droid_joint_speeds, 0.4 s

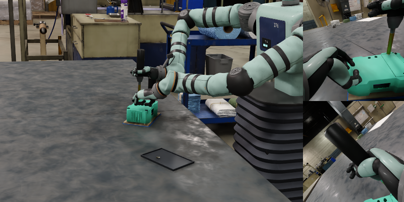R joints 74 66 -109 108 -20 -81 -107, 569 -228 188, 71 70 2, 70 -71 -4, 0, tips 14 57 91, 18 36 102, 4 29 100. L joints 65 13 -68 68 40 -38 90, 551 -152 73, -4 -58 -81, -97 21 -11, 5, tips 15 -27 90, 15 -52 92, 5 -37 62. Torso joints 248. Base. Camera 944 1467 566, -25 -93 -27, -97 25 3

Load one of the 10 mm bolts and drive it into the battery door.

[-0.01, -0.01, 0.00, -0.01, 0.00, 0.00, 0.01, 1.00, 0.000, 0.000, 0.000, 0.000, 0.000, 0.000, 0.002, 0.002, 0.001, 0.00, 0.00, 0.00, 0.00, 0.00, 0.00, 0.00, 0.94, 0.000, 0.000, 0.000, 0.000, 0.000, 0.000, 0.000, 0.000, 0.000, 0.000, 0.000, 0.000, 0.000]
